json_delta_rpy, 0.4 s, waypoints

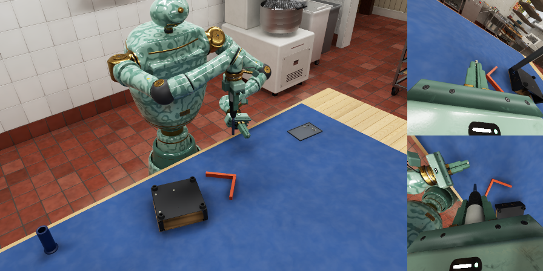R 468 42 304, 0 -1 -100, 96 -28 0, 30. L 471 118 122, 94 -24 -26, -16 -94 31, 2. Base. Camera 1365 -722 1008, -67 46 -59, 59 81 -5

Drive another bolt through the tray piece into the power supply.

{"right": {"position": {"x": -3.4, "y": 14.1, "z": 2.9}, "rotation": {"roll": 0.5, "pitch": -0.2, "yaw": 1.5}, "grip": 0.00}, "left": {"position": {"x": -9.1, "y": -41.1, "z": 7.0}, "rotation": {"roll": 15.2, "pitch": -9.3, "yaw": -5.0}, "grip": 0.00}, "base": {"forward": 0.0, "left": 0.1, "turn_left": 0.0}}
